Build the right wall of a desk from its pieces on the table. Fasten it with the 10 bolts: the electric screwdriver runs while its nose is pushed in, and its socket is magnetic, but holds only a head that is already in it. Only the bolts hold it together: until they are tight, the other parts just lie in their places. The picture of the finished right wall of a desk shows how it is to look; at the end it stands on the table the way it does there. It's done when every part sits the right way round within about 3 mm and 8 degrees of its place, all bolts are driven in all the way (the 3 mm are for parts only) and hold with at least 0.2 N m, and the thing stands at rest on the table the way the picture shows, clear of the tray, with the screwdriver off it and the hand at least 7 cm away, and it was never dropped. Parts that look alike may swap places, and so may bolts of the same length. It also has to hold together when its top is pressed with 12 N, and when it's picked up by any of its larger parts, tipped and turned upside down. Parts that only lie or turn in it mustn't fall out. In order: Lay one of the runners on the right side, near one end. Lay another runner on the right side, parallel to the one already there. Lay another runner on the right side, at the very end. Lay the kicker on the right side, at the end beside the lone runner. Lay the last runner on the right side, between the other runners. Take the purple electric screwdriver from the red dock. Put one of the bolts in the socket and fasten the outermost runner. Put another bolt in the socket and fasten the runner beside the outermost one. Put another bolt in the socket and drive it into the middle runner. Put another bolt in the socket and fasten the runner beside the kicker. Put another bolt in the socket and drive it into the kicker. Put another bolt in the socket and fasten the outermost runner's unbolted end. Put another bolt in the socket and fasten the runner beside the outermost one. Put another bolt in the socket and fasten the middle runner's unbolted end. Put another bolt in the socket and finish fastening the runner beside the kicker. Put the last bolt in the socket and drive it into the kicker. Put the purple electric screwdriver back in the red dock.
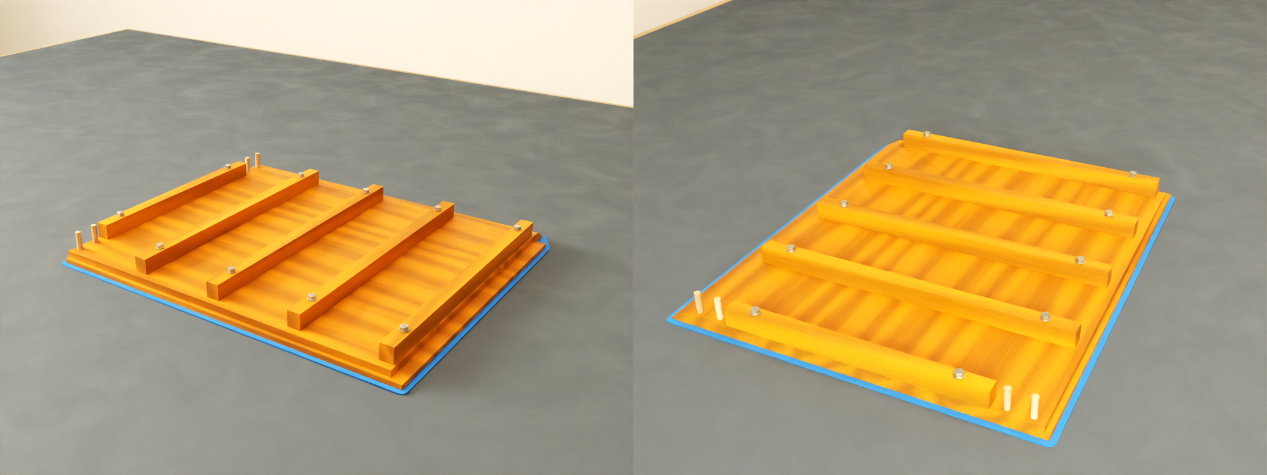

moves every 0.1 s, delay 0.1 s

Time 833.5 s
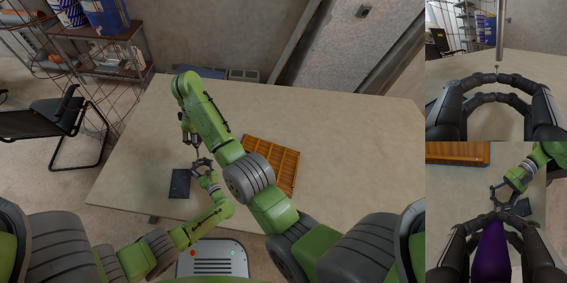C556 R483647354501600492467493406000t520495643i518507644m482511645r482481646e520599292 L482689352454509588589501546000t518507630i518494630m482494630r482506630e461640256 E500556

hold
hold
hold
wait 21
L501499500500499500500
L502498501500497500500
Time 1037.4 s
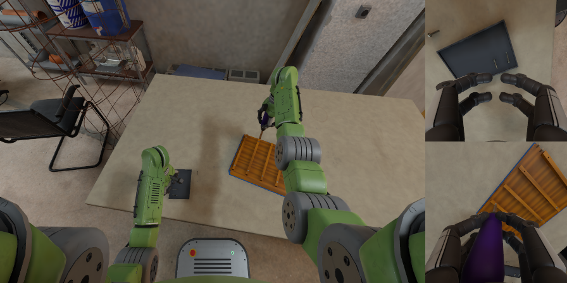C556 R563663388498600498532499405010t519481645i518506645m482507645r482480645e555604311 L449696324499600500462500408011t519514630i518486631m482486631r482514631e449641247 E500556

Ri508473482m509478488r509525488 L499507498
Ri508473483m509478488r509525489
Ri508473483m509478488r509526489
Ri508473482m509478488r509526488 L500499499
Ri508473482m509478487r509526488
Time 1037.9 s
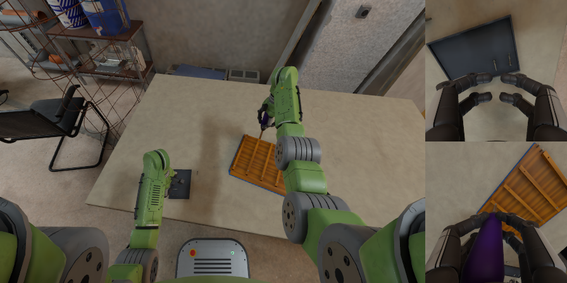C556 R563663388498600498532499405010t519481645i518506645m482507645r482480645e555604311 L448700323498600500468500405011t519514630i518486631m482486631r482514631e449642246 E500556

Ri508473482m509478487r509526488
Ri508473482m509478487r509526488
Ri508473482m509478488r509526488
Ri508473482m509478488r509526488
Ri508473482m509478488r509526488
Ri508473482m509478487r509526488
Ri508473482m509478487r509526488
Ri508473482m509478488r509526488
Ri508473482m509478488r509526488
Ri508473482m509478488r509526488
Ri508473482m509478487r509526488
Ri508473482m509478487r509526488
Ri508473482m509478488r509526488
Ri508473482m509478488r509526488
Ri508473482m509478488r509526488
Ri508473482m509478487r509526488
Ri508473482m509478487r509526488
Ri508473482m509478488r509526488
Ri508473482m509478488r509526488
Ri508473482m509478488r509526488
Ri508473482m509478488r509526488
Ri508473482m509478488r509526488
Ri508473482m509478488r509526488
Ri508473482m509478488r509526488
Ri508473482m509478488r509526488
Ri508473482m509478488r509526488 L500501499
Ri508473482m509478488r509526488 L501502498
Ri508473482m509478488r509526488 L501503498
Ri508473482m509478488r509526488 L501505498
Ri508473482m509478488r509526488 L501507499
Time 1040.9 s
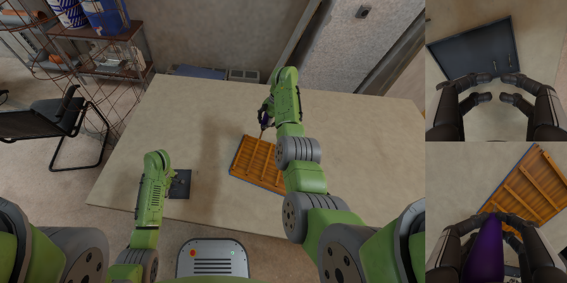C556 R563663388498600498532499405010t519481645i518506645m482507645r482480645e555604311 L448701323498600500468500405011t519514630i518486631m482486631r482514631e449642246 E500556

Ri508473482m509478488r509526488 L501509499
Ri508473482m509478488r509526488 L500509499
Ri508473482m509478488r509526488 L500508499
Ri508473482m509478488r509526488 L500506499
Ri508473482m509478488r509526488 L500505499501500499500
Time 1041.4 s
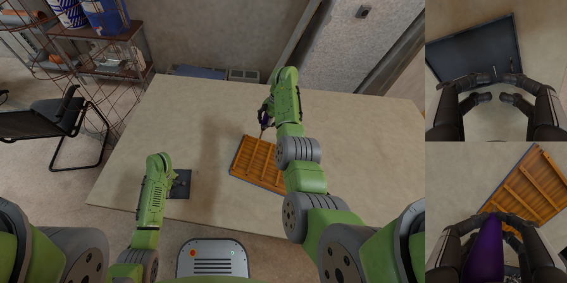C556 R563663388498600498532499405010t519481645i518506645m482507645r482480645e555604311 L449705323498600500468499405011t519514630i518486631m482486631r482514631e449642246 E500556

Ri508473482m509478488r509526488 L500503499
Ri508473482m509478488r509526488 L500502499
Ri508473482m509478488r509526488 L499502499
Ri508473482m509478488r509526488 Lt500496500i500504500m500504500r500496500
Ri508473482m509478488r509526488 L499501498t500495500i500505500m500505500r500495500
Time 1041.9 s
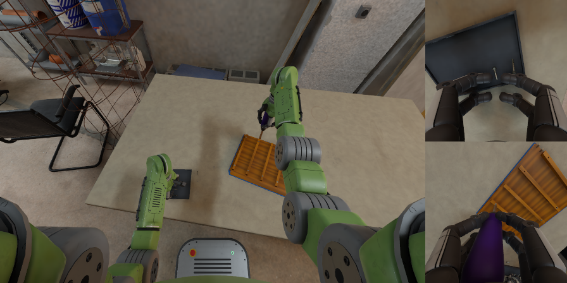C556 R563663388498600498532499405010t519481645i518506645m482507645r482480645e555604311 L449707323499600501468501405011t519514630i518487630m482486631r482514631e449643246 E500556

Ri508473482m509478488r509526488 Lm500505500r500495500
Ri508473482m509478488r509526488 L500502498t500497500i500505500m500505500r500495500
Ri508473482m509478488r509526488 Lt500497501i500504501m500505500r500495500
Ri508473482m509478488r509526488 Lt500497501i500504501m500505500
Ri508473482m509478488r509526488 Lt500502501i500500501m500501500r500499500
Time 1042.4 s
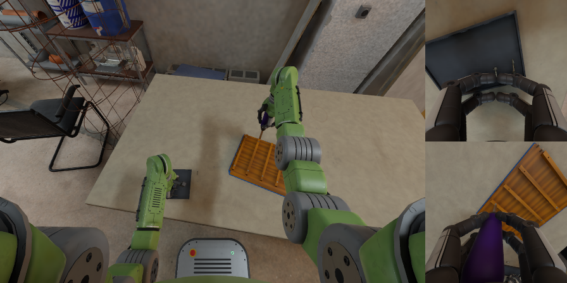C556 R563663389498600498532499405010t519481645i518506645m482507645r482480645e555604311 L449707323499600501468501405000t519508630i518493630m482492631r482507631e449643246 E500556

Ri508473482m509478488r509526488 Lt500500499i500502498m500503497r500497497
Ri508473482m509478488r509526488 Lt500499498i500504497m500505496r500495496
Ri508473482m509478488r509526488
Ri508473482m509478488r509526488 L499501498t500497499m500505497r500495497
Ri508473482m509478488r509526488 Lr500495498
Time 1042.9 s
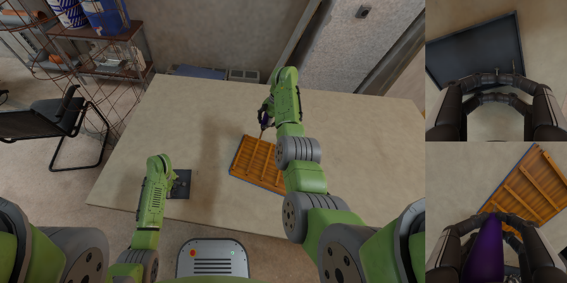C556 R563663388498600498532499405010t519481645i518506645m482507645r482480645e555604311 L449708323499600501468501405000t519508629i518494629m482494630r482506630e449643246 E500556

Ri508473482m509478488r509526488
Ri508473482m509478488r509526488
Ri508473482m509478488r509526488
Ri508473482m509478488r509526488 Li500505498
Ri508473482m509478487r509526488
Ri508473482m509478487r509526488
Ri508473482m509478488r509526488 Lt500498499
Ri508473482m509478488r509526488
Ri508473482m509478488r509526488
Ri508473482m509478488r509526488
Ri508473482m509478488r509526488
Ri508473482m509478487r509526488
Ri508473482m509478487r509526488
Ri508473482m509478488r509526488
Ri508473482m509478488r509526488
Ri508473482m509478488r509526488
Ri508473482m509478488r509526488
Ri508473482m509478487r509526488
Ri508473482m509478487r509526488
Ri508473482m509478488r509526488
Ri508473482m509478488r509526488
Ri508473482m509478488r509526488
Ri508473482m509478487r509526488 L499497499
Ri508473482m509478487r509526488 L500491499
Ri508473482m509478488r509526488 L500483499500503501500i500504498
Ri508473482m509478488r509526488 L500478499500507500500
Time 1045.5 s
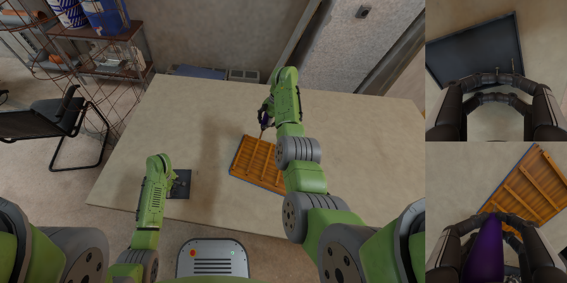C556 R563663388498600498532499405010t519481645i518506645m482507645r482480645e555604311 L449706323499600501468500405000t519508630i518494630m482494630r482506630e449642246 E500556

Ri508473482m509478488r509526488 L499478499500512500500
Ri508473482m509478487r509526488 L499480499500516500500
Ri508473482m509478487r509526488 L499486499500527500500
Ri508473482m509478487r509526488 L499493499499538500500
Ri508473482m509478488r509526488 L500498499499545501500
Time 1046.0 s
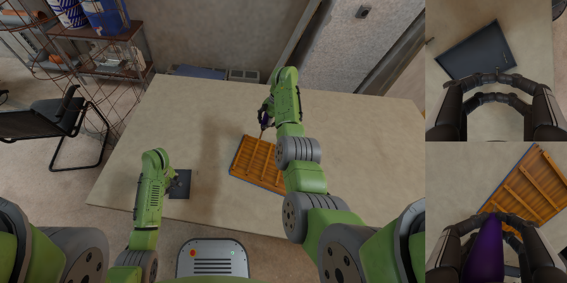C556 R563663388498600498532499405010t519481645i518506645m482507645r482480645e555604311 L449696323499600502443501418000t519508630i518494630m482494630r482506630e449641245 E500556

Ri508473482m509478488r509526488 L500500499500547501500
Ri508473482m509478487r509526488 L500501498500548500500
Ri508473482m509478487r509526488 L499500499500548500500
Ri508473482m509478487r509526488 L499499499500547500500
Ri508473482m509478488r509526488 L499499499500547500500
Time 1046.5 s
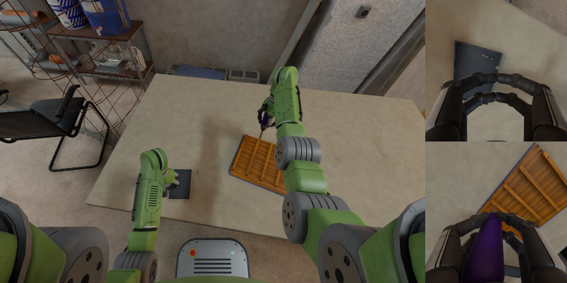C556 R563663388498600498532499405010t519481645i518506645m482507645r482480645e555604311 L448696323499600501401500487000t519508630i518494630m482494630r482506630e449639245 E500556

Ri508473482m509478488r509526488 L500500499500547500500
Ri508473482m509478487r509526488 L500500499500547500500
Ri508473482m509478487r509526488 L499500498500548500500
Ri508473482m509478487r509526488 L499499499500548500500
Ri508473482m509478488r509526488 L500499499500547500500
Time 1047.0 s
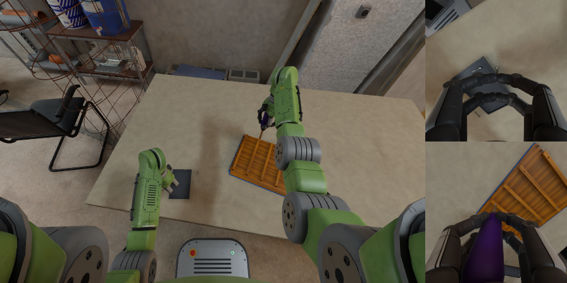C556 R563663388498600498532499405010t519481645i518506645m482507645r482480645e555604311 L447696324500600501425500567000t519508630i518494630m482494630r482506630e449638245 E500556

Ri508473482m509478488r509526488 L501499499500547500500
Ri508473482m509478487r509526488 L501499499500548500500
Ri508473482m508478487r509526488 L500499499500548500500
Ri508473482m508478487r509526488 L499500499500548499500
Ri508473482m508478487r509526488 L499500499500547499500
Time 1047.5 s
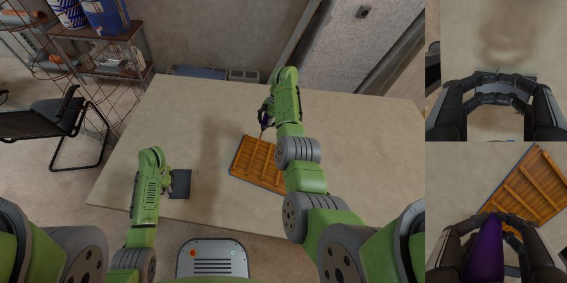C556 R563663388498600498532499405010t519481645i518506645m482507645r482480645e555604311 L448696324501600499502501600000t519508630i518494630m482494630r482506630e449636246 E500556

Ri508473482m508478487r509526488 L499499498501539500500
Ri508473482m508478487r509526488 L499497497501528500500
Ri508473482m508478487r509526488 L500495497500522500500
Ri508473482m508478487r509526488 L502493498500520500500
Ri508473482m508478487r509526488 L503491500500519500500
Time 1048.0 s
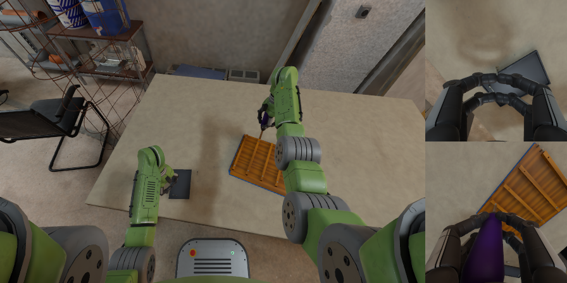C556 R563663388498600498532499405010t519481645i518506645m482507645r482480645e555604311 L448695324501600499561500579000t519508630i518494630m482494630r482506630e449634247 E500556

Ri508473482m508478487r509526488 L504490501500519500500
R493496496500501500500i508473482m508478487r509526488 L506489503500518500500
R484494493500502500500i508473482m508478487r509526488 L508489503501516500500
R475492490500503500500i508473482m508478487r509525488 L510488505503513502500
R469491487499504499500i508473482m508478487r509526488 L511489506506510503500
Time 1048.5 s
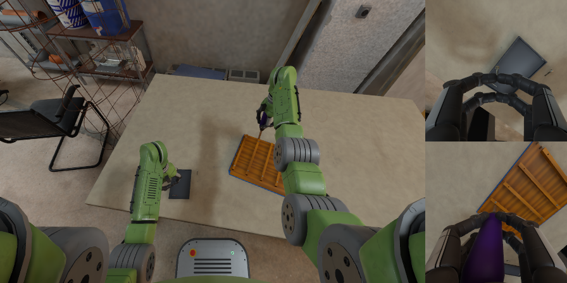C556 R560662387498600498531499405010t519481645i518506645m482507645r482480645e554604309 L451690325500600499584500555000t519508630i518494630m482494630r482506630e449632248 E500556

R469490486499504499500i508473482m508478487r509526488 L513491507509506505500
R470491486499505500500i508473482m508478487r509526488 L516494507512502506500
R471491487499505500500i508473482m508478487r509526488 L519497508514500507500
R471491487499504500500i508473482m508478487r509526488 L520500509515500507500
R471490487500504500500i508473482m508478487r509526488 L519502510515500508500
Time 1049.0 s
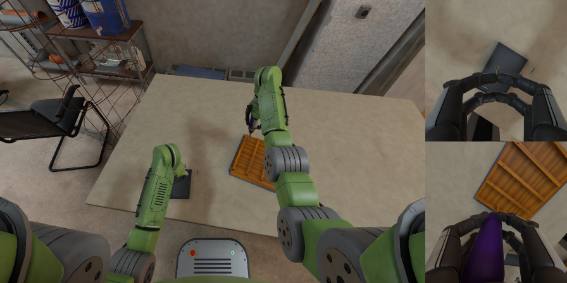C556 R545658381499600497523497403010t519481645i518506645m482507645r482480645e547607305 L459686330491598516589501546000t519508630i518494630m482494630r482506630e449633245 E500556

R471490486499504500500i508473482m508478487r509526488 L518504510515500508500
R470490486499504500500i508473482m508478487r509526488 L518504511516500508500
R469491487499504499500i508473482m508478487r509526488 L519504512516500507500
R470491488499504499500i508473482m508478487r509526488 L519504512516500507500i500504498
R471491489499504500500i508473482m508478487r509526488 L518504512515501508500
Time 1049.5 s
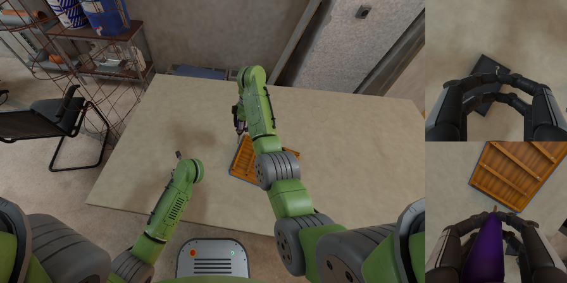C556 R529654375500600497516497401009t519481645i518506645m482507645r482480645e540608301 L469688337477588542588501547000t519508630i518495630m482494630r482506630e447636242 E500556

R473490488500504500500i508473482m508478487r509526488 L517504511515501508500
R473490486499504500500i508473482m508478487r509526488 L516504511516500508500
R473489485499505500500i508473483m508478488r509526488 L514504510516500507500
R471489485499505500500i508473483m508478488r509526488 L513503509515500507500
R469489486500504500500i508473482m508478487r509526488e487492495 L512502509515501508500
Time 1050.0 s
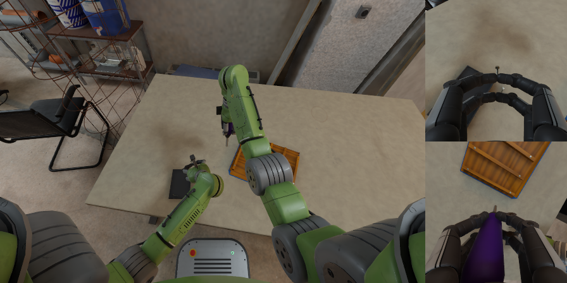C556 R515650369500600495508495400009t519481645i518506645m482507645r482480645e534606298 L477689344466569564588501547000t519508630i518495630m482494630r482506630e448639245 E500556

R469490487500504499500i508473482m508478487r509526488 L510502508515501508500
R469490486499504499500i508473483m508478488r509526488e487487496 L508502507516500508500
R470490486499504500500i508473483m508478488r509526488 L507503507516500508500
R470490486499504500500i508473483m508478488r509526488e488487496 L505502507515500508500
R471491487499504500500i508473482m508478487r509526488 L503502505515500508500e510507508
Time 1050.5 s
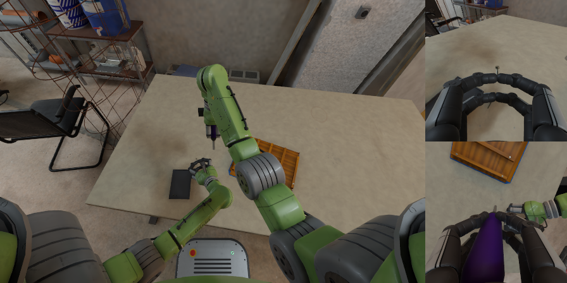C556 R499646362501600494500494400009t519481645i518506645m482507645r482480645e527602295 L482691350457543580588501547000t519508630i518495630m482494630r482506630e453641250 E500556

R474494488500503500500i508473482m508478487r509526488 L502502504515501508500
R478498489500502500500i508473483m508478488r510526488 L500503504514501508500
R480501490i508473483m508478488r510526488e491499497 L500501503512500506500
R483505491500501500500i508473483m508478488r510526488 L499500501509500505500
R489507493i508473483m508478488r510526488 L499499500506500503500
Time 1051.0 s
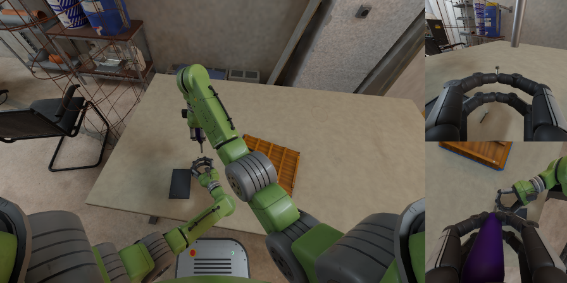C556 R486643357502600493495494400009t519481645i518506645m482507645r482480645e521599293 L483690353454516587589501547000t519508630i518495630m482494630r482506630e459643254 E500556

R494506496i508473483m508478488r510526488 L500499499504500502500i500504497
R498505498i508473483m508478488r510526488
Ri508473483m508478488r510526488
Ri508473483m508478488r510526488
Ri508473483m508478488r510526488
